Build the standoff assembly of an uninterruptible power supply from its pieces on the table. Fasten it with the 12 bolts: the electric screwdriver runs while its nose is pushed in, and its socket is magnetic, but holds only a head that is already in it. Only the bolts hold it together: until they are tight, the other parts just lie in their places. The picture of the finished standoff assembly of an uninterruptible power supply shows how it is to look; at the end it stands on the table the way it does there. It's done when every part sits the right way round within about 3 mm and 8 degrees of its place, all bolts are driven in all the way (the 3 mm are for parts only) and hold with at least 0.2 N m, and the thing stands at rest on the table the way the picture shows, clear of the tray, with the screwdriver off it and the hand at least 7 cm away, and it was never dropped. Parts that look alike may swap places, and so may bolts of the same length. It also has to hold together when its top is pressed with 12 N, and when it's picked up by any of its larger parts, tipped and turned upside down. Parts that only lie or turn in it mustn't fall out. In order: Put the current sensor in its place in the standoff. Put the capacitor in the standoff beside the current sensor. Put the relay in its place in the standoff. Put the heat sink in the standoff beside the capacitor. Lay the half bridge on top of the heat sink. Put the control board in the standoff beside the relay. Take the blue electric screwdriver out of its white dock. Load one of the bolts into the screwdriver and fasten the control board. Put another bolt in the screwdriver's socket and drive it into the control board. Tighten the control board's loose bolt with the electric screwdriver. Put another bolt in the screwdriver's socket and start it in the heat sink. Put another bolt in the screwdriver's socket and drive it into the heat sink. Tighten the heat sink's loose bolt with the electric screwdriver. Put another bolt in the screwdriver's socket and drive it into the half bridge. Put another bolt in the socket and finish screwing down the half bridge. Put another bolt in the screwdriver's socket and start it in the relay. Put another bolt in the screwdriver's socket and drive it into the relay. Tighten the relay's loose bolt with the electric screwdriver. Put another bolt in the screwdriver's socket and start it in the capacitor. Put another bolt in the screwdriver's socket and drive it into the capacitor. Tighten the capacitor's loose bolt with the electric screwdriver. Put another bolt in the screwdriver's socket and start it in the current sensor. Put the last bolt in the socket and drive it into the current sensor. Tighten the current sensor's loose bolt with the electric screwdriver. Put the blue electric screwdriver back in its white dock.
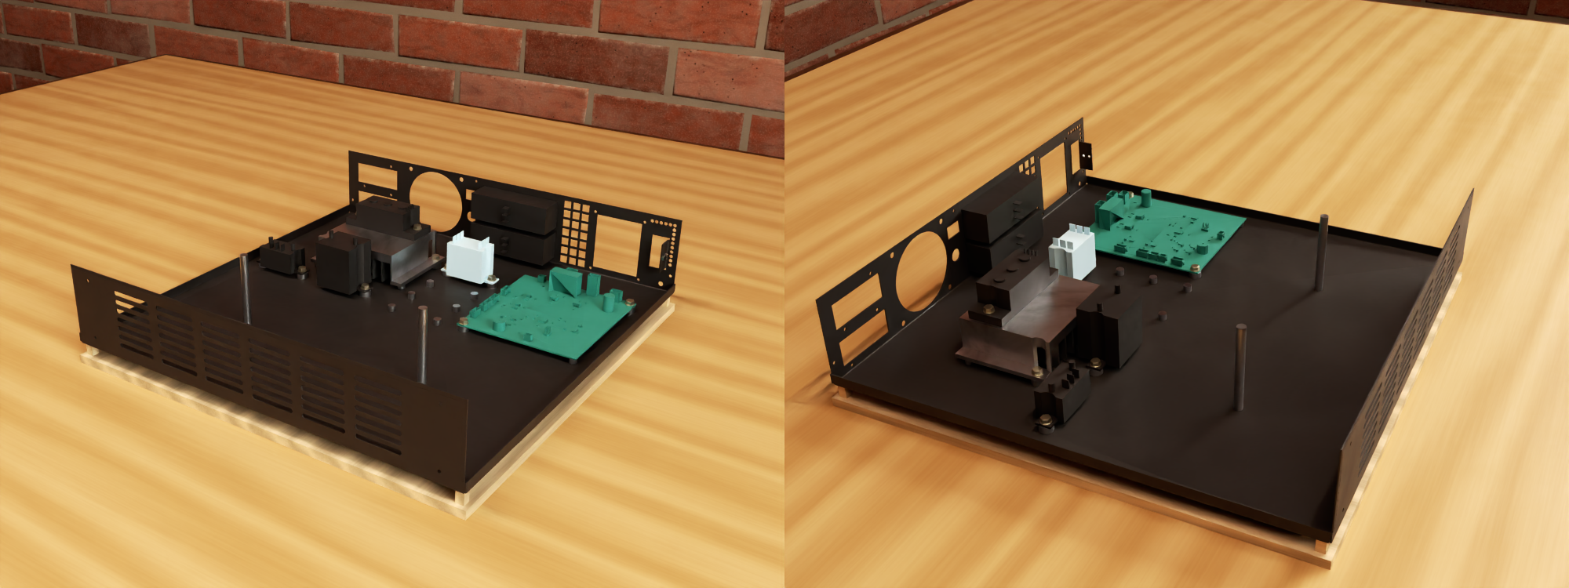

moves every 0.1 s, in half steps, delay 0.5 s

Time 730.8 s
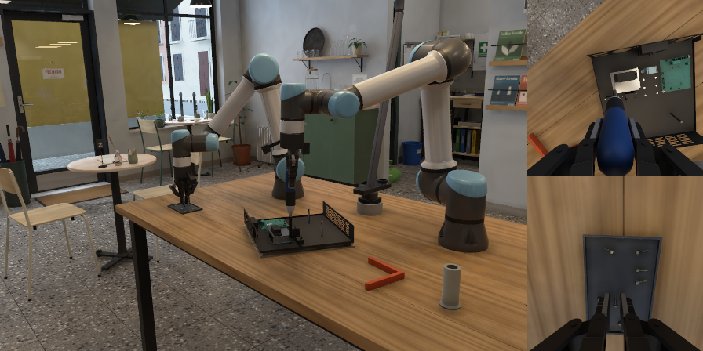C513 R411638723500600500421500439012 L520590598496600500497500600032

hold
hold
hold
hold
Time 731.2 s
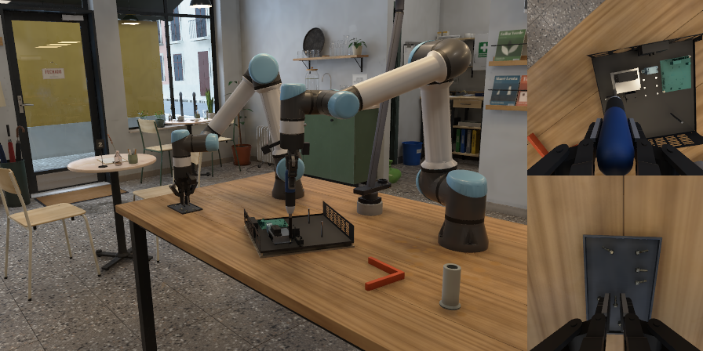C513 R411638723500600500421500439012 L520590598496600500497500600032

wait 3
L502498499
L504498499
L503500501
L499500503
L496498501
L495498498
L499498496
L503498497
L504496501
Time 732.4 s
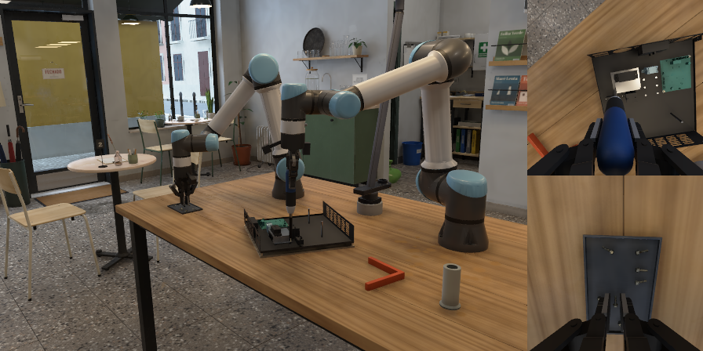C513 R411638723500600500421500439012 L520590598496600500497500600032

L503498503
hold
L500500500
L497500499
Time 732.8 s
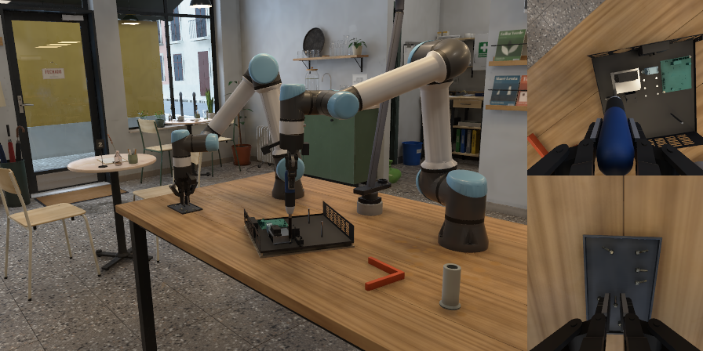C513 R411638723500600500421500439012 L519590598497600500497500600032

hold
hold
hold
hold
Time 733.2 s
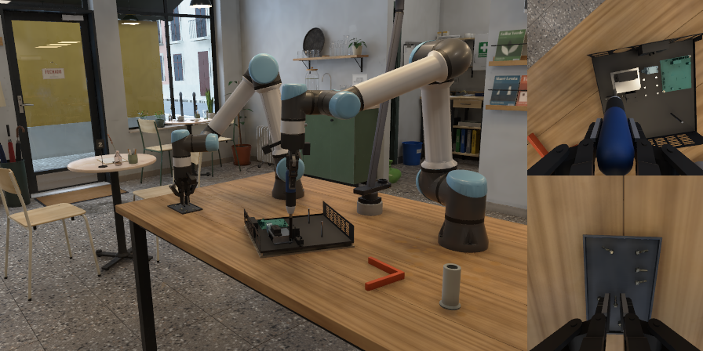C513 R411638723500600500421500439012 L520590598496600500497500600032

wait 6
L501500502
L499504503
L498504501
L500504500
hold
L500500500
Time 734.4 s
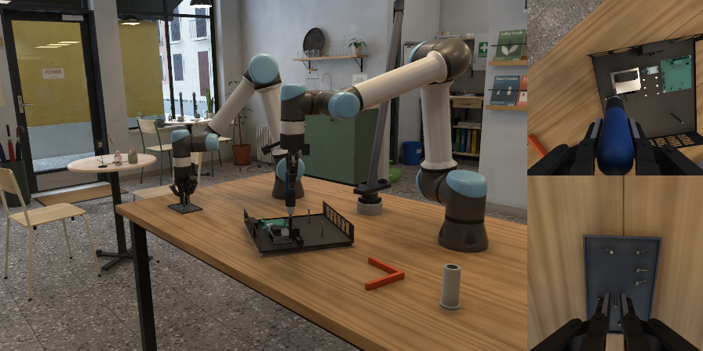C513 R411638723500600500421500439012 L520590598496600500497500600032

L500498500
hold
hold
hold
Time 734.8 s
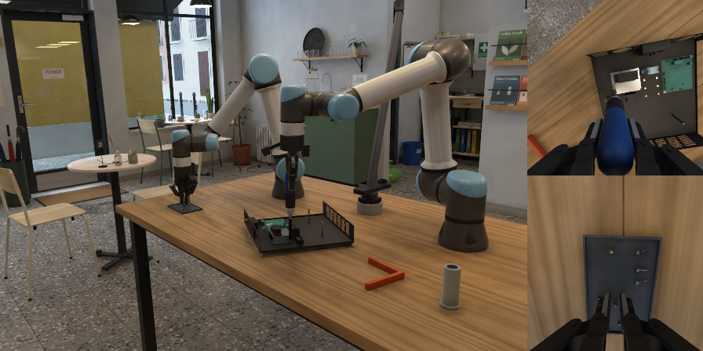C513 R411638723500600500421500439012 L520592598496600500497500600032

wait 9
L498500501
L496500501
L497500499
L501498497
L503498497
L504500501
L501500504
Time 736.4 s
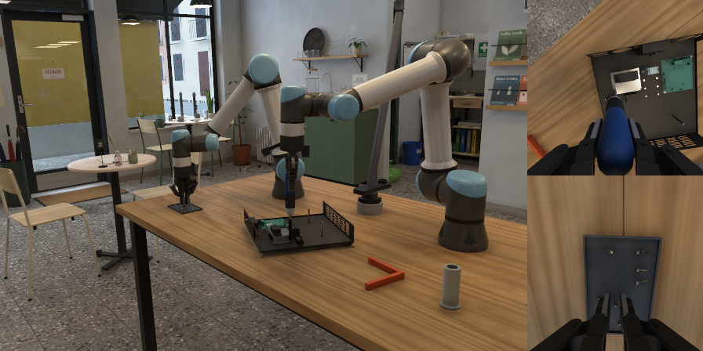C513 R411638723500600500421500439012 L519592599497600500497500600032

hold
L496498501
L497498497
hold
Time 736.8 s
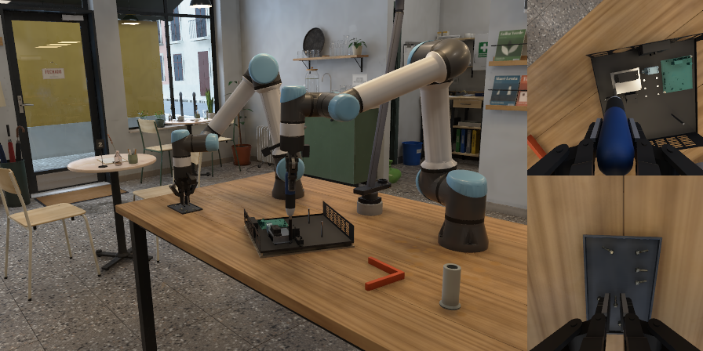C513 R411638723500600500421500439012 L520592598496600501497499600032

L502500499
hold
hold
hold
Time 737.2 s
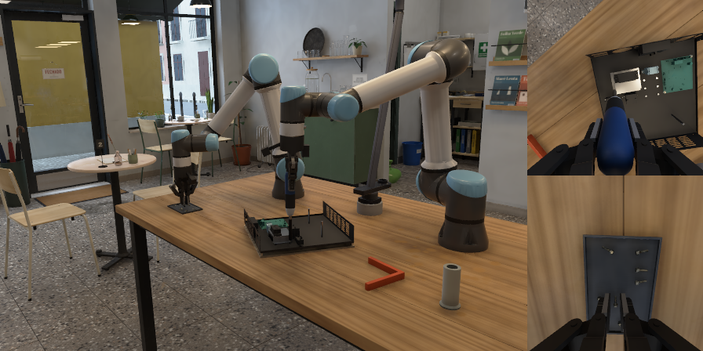C513 R411638723500600500421500439012 L519592599497600500497500600032

hold
hold
hold
hold
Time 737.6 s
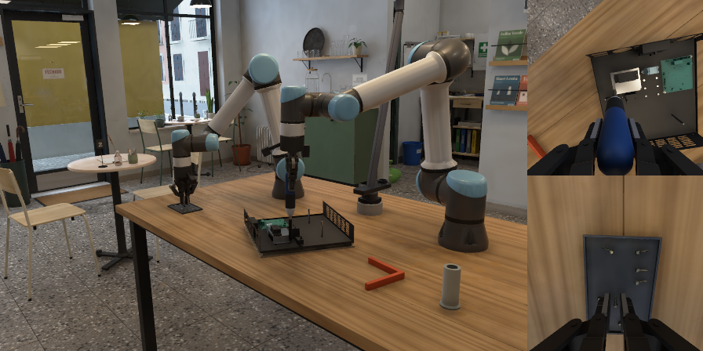C513 R411638723500600500421500439012 L520592598496600500497500600032

hold
hold
hold
hold
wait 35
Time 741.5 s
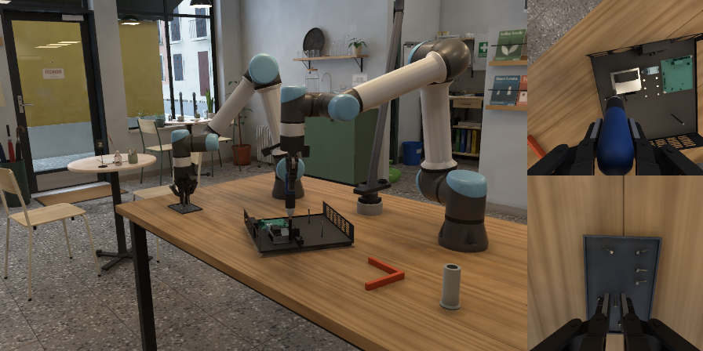C513 R411638723500600500421500439012 L520592598496600500497500600032

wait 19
R500500500500500500497
R499504498500504500500 L500504500
R499506498500508500500 L500506500
R500506500 L500508500
R500506500 L500508500
L500508500
L500508500
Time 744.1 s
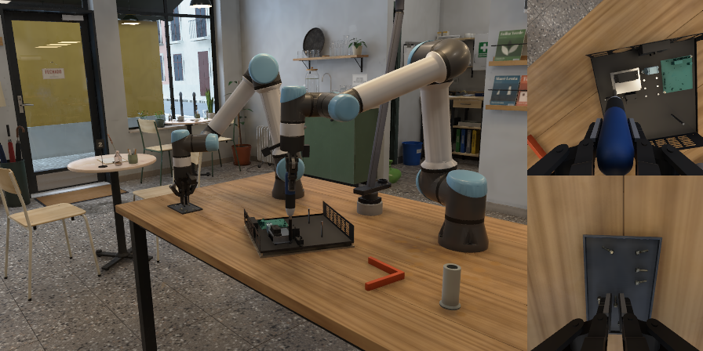C513 R411638723500600500421500439008 L520592598496600500497500600032

hold
hold
hold
L499508498
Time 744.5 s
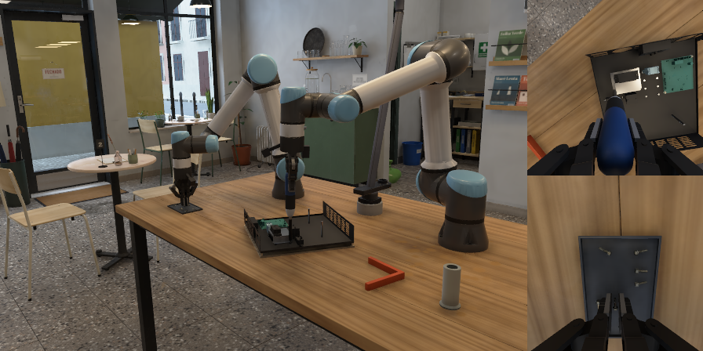C513 R411639722500600500419500441008 L520593598496600500497500600032

hold
L500506500
hold
hold
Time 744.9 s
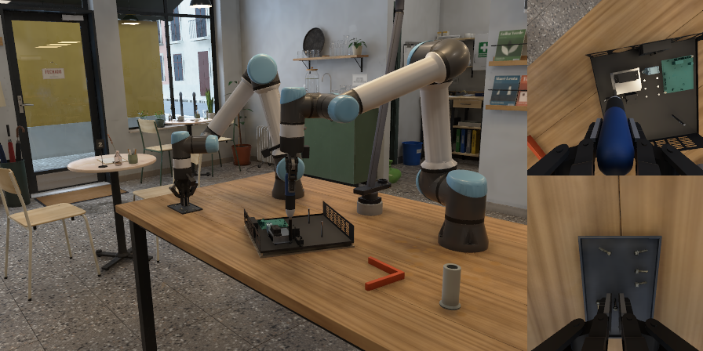C513 R411639722500600500419500441008 L520593598496600500497500600032

L500508500
hold
hold
hold
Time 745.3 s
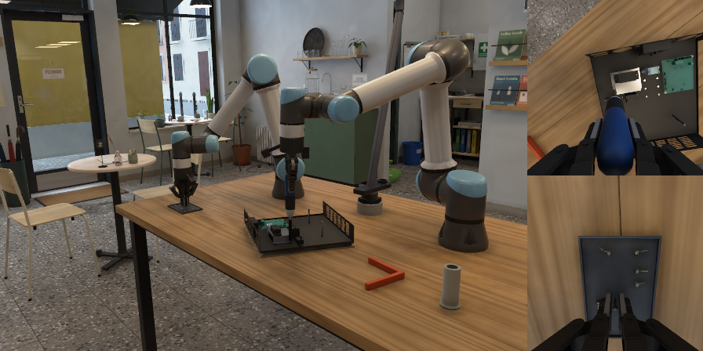C513 R411639722500600500419500441008 L519593598497600500497500600032

L500502500
L502498499
L502498499
hold
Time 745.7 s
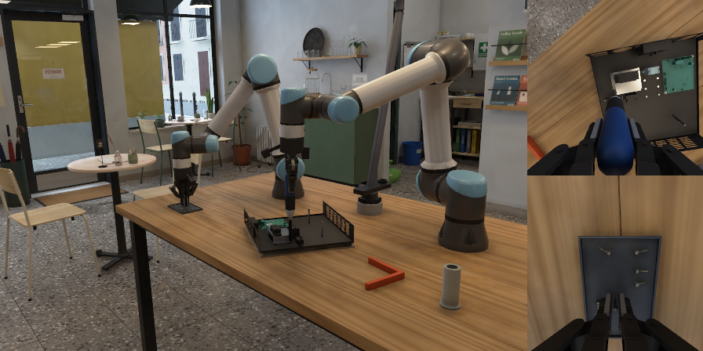C513 R411639722500600500419500441008 L519593598497600500497500600032

hold
L500502500
hold
hold
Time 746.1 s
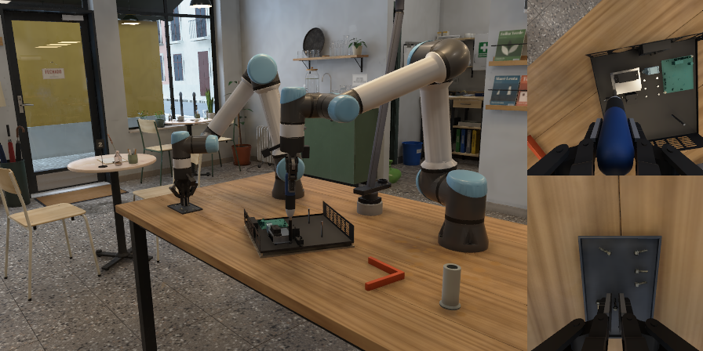C513 R411639722500600500419500441008 L520592598496600500497500600032

hold
hold
hold
hold
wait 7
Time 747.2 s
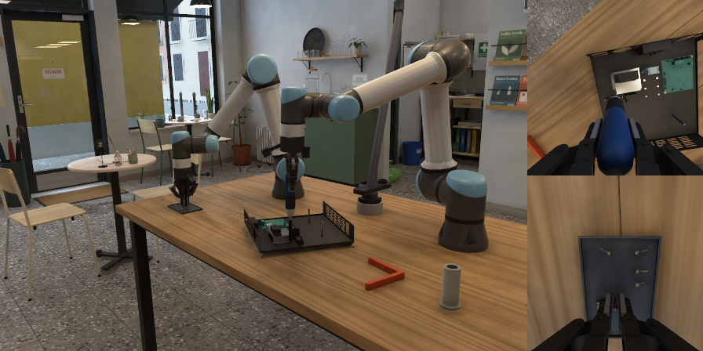C513 R411639722500600500419500441008 L520592598496600500497500600032

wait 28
R500504500 L500498500
R500508500 L500492500
R500508500 L500480500
L498466501
R500504500 L497460503
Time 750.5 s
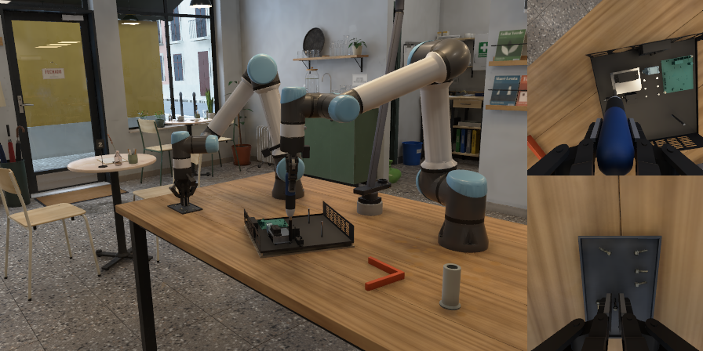C513 R411639722500600500419500441008 L520592598496600500497500600032

R500504500500500500495 L496458508501500502500
L490462520500500506500
L482468538501500510500
L471478557503500516500
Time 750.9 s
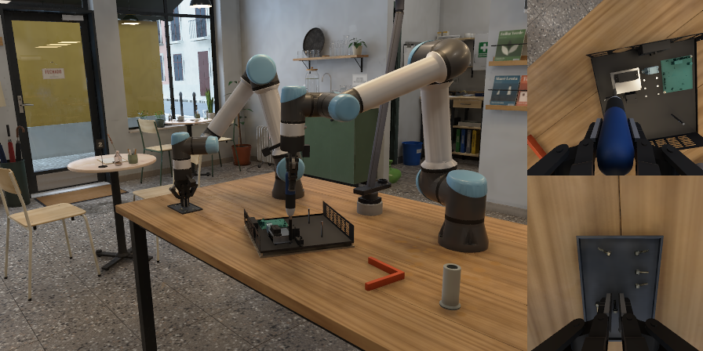C513 R411640722500600500419500441008 L520591598496600500497500600032

R502502499 L464486572505500521500
R502498499 L460492584504500524500
R502492499 L457494594505500526500
R503484497499504498500 L455496594506500528500
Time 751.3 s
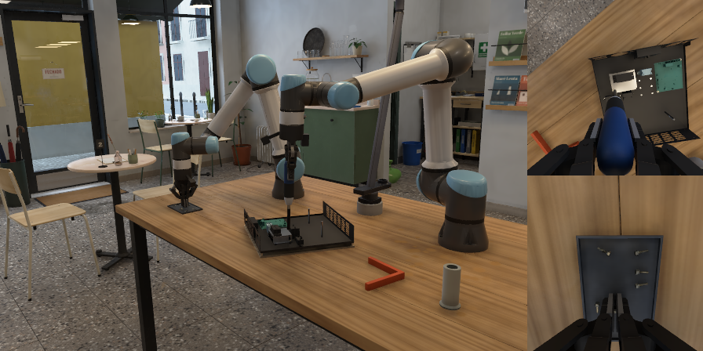C513 R411640722500600500419500441002 L519583601494600500497500600032

R506476494499512496500 L455496596507500527500
R510472486500524494500 L457496594507502527500
R515474478500534489500 L456494592506502528500
R523478469501546485500 L456496592506500528500
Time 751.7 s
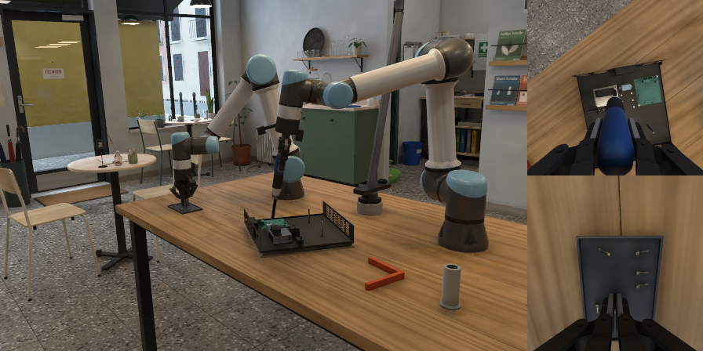C513 R411640722500600500419500441002 L511579616480598503497497600032

R529480462502556480500 L455496594506500528500
R530482458503562480500 L456498592506500528500
R531484455505566477500 L458500585507500525500
R532486457508566476500 L459504571505500521500
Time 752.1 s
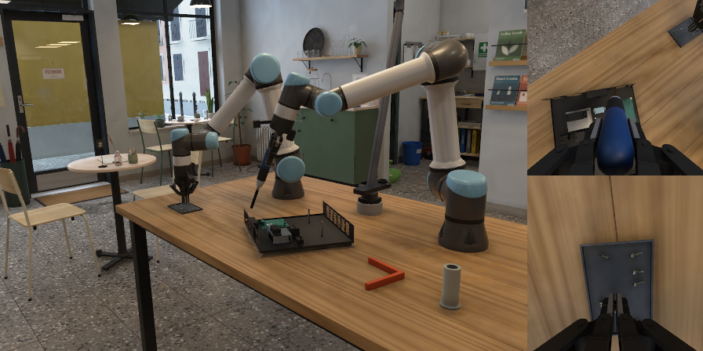C513 R413636721502600500413502450002 L501578637462592506498492600032

R532486457510564475500 L462510556503502516500
R533486456513564476500 L470514536502502512500
R533484456515564476500 L478514521503500508500
R532484457517562475500 L484512508
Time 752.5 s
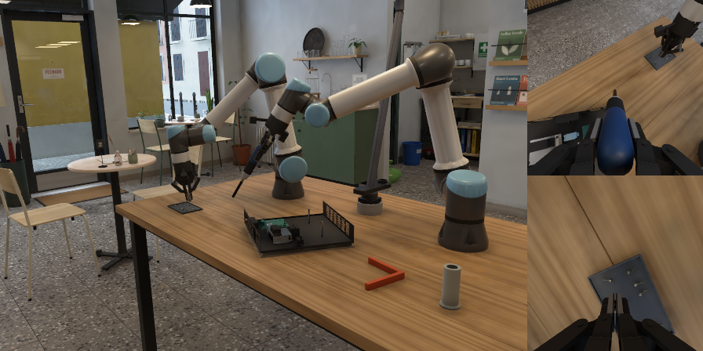C513 R418631713514599498402514488002 L491578657445583509500489599032

R533484456519562474500 L491508503
R533484456523560475500
R531486455525558474500
R531486455527558474500
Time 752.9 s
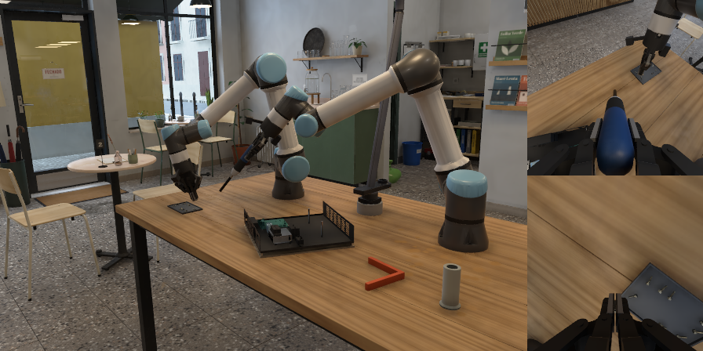C513 R426628703530595495412529538002 L483580669436576511502487599032

R531484455527556474500
R530484458529554473500
R528486460529552473500 L500498500501500502500
R526488465526544478500
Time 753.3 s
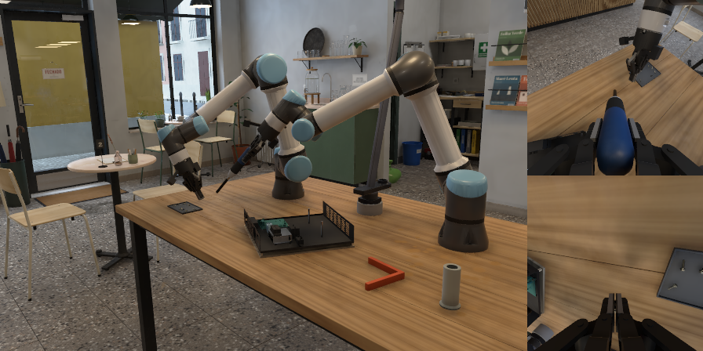C513 R433624694543590492446533577002 L481582671435575512502486599032

R520492474521532482500
R513494483514522486500
R507498489508512493500
R502500495
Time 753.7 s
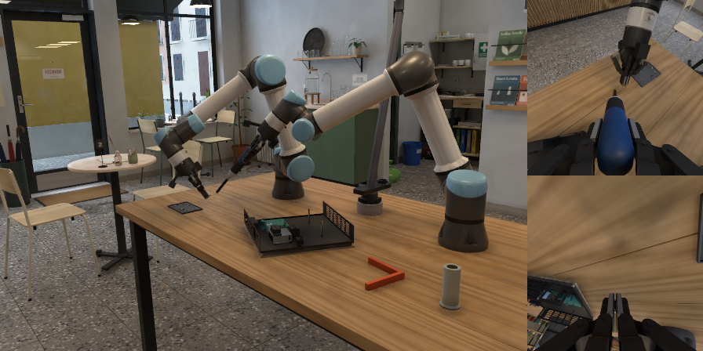C513 R440621684556582490489519597002 L481582671435575512502486599032

R499498498
R500498500
R500500500500500500500
hold
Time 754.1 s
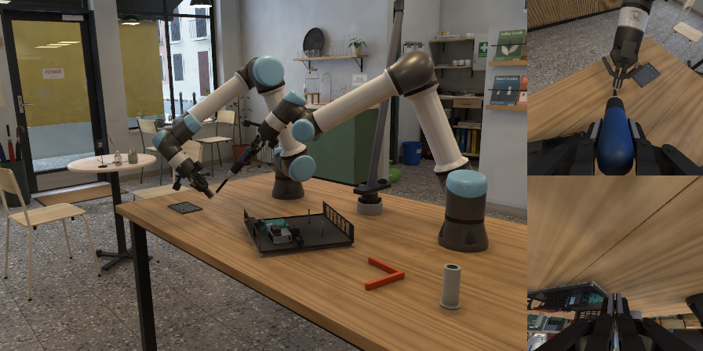C513 R445619678564576488517502599002 L481582671434574512502486599032

hold
hold
hold
hold
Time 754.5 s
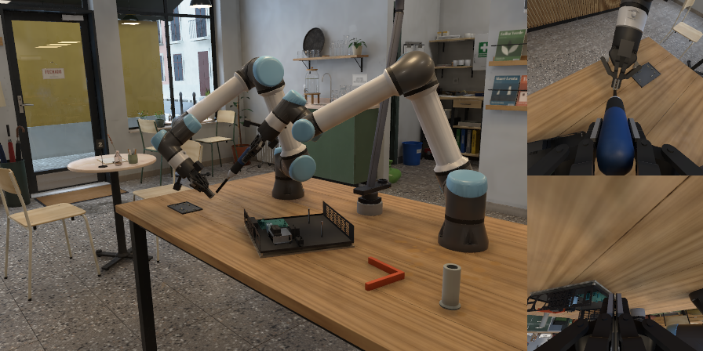C513 R445618677564575487519500598002 L481582671434574512502486599032

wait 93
L497500499
L494504500
L492506501
L492506501
L494504500
L497502499
hold
L502502499
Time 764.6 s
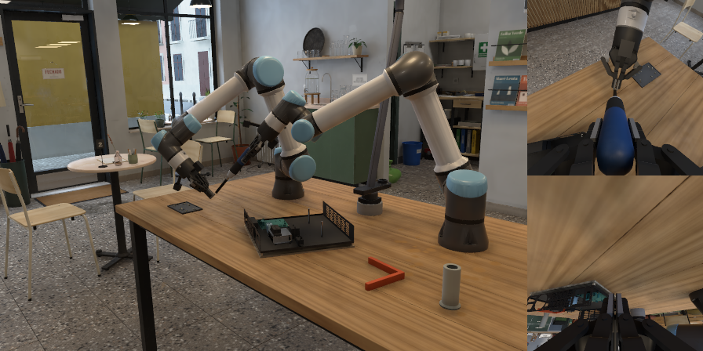C513 R445618677565575487519500598002 L480583671434575512502486599032

L501502502
L499500504
L497498503
L496498501
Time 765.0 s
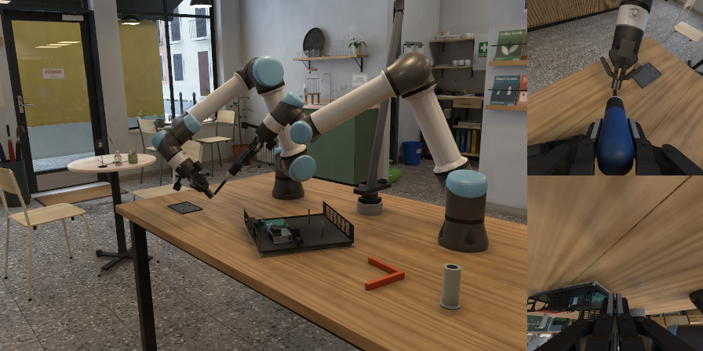C513 R445618677564576487519500598002 L479584671434574512502486599032

L497498499
L499500498
hold
hold
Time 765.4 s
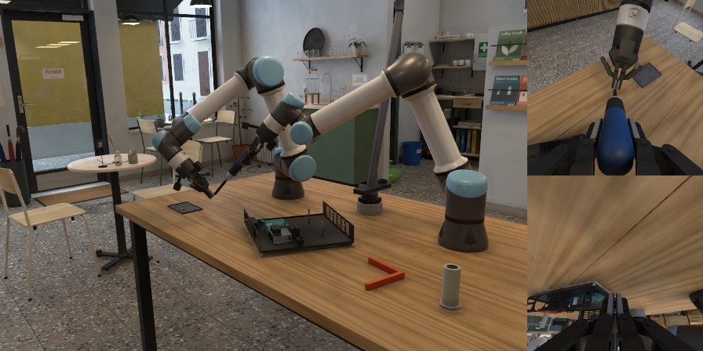C513 R445618677564576488519500598002 L479584671434574512502486599032

L498500501
hold
hold
hold
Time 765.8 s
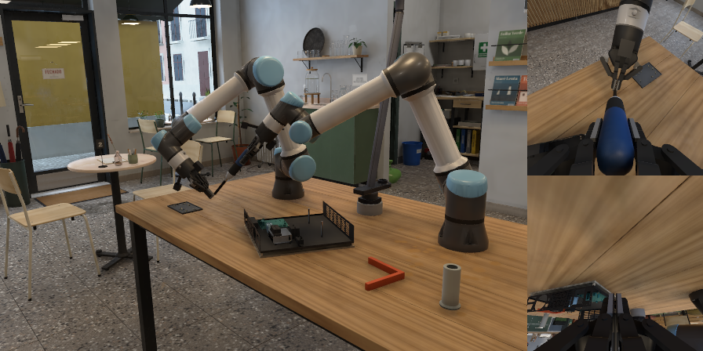C513 R445618677564575487519500598002 L479584671435575512502486599032

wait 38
L498502501
L496506501
L494506500
L494506500
L494506502
L494508502
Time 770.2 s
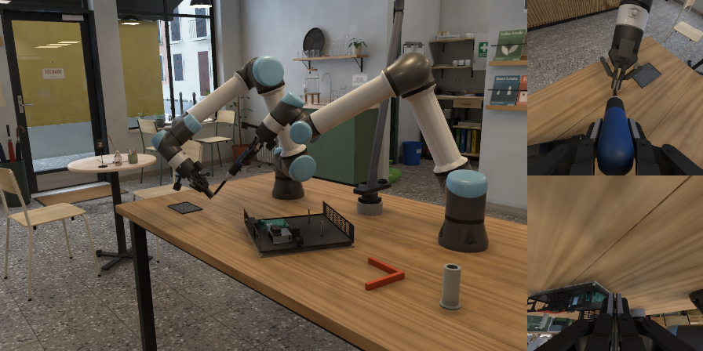C513 R445618677564576487519500598002 L479584671434575512502486599032

hold
hold
hold
L500502500
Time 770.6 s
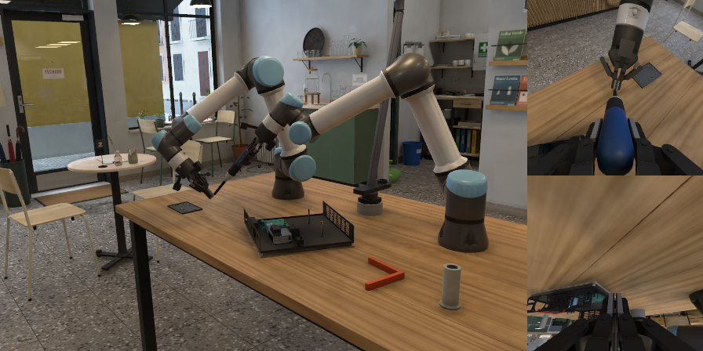C513 R445619677564576488519500598002 L478584671434574512502486599032

L500500500
L500500500
hold
hold
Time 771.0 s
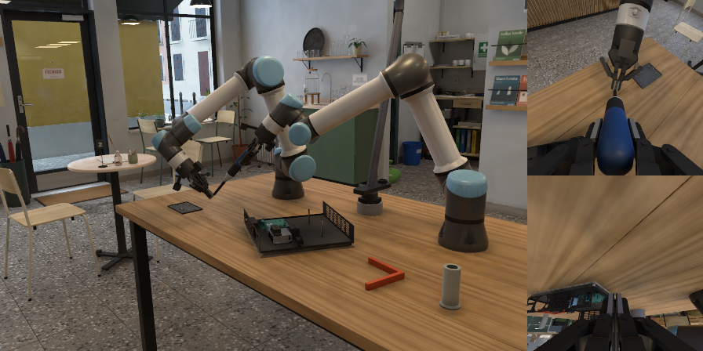C513 R445619677564576488519500598002 L478585671434574512502486599032

hold
hold
hold
hold
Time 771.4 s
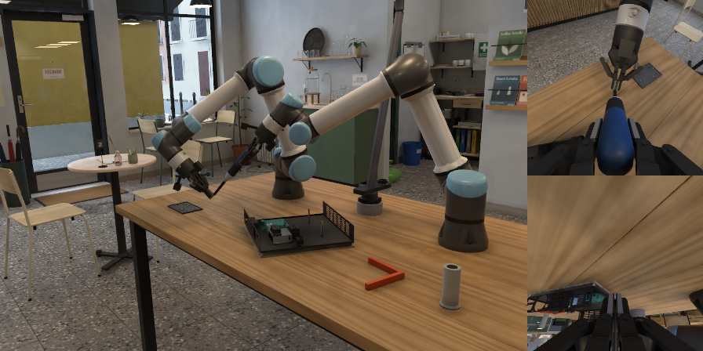C513 R445619677564576488519500598002 L478584671434574512502486599032

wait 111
L500500500
R502498499499500498514
R502498499499500498506
R500500500
hold
R498500501 L502496499
R496498501 L504494499
R493494505501502502500 L506490498
R489492510504502501500 L511484494499500498500
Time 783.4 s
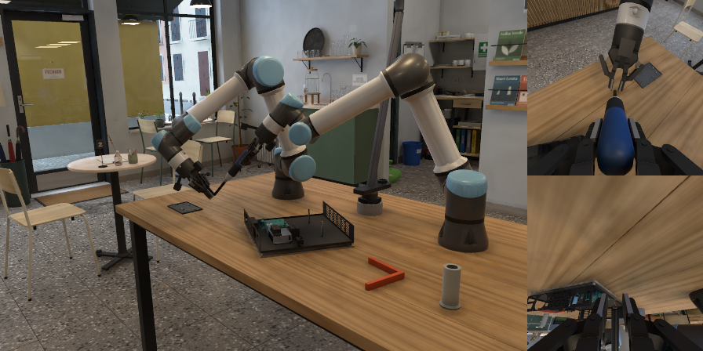C513 R445618677565575487519500598020 L478585671434575512502486599032

R481492519509504501500 L518478485499500496500
R473496533515510505500 L525470468499500490500
R469502549522514507500 L528468452497500484500
R464512566529518511500 L531468436495500479500
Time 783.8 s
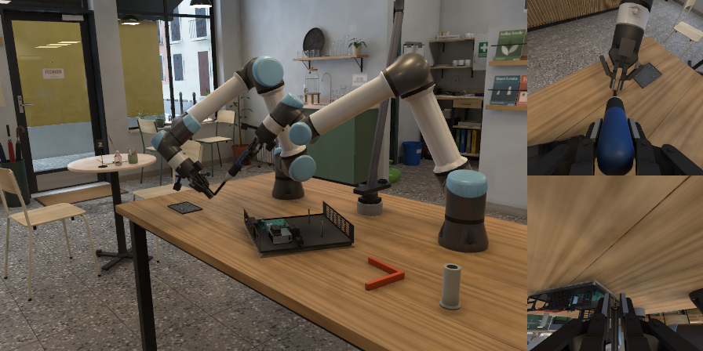C513 R445618677565575487519500598012 L479584671434574512502486599032

R462520579536522513500 L534472420494500472500
R463524587539526516500 L537478411495500468500
R462528590540526518500 L537488406494500466500
R461528588538526518500 L536494405493500467500
